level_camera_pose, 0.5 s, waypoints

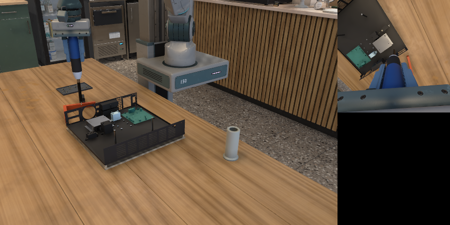R -305 272 977, 0 100 0, -99 0 -15, 33. Base. Camera 1304, 0 43 90, 100 0 0
R424568494500600500401500485033 B500500500

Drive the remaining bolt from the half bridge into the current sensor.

R430574473500600500420500440023
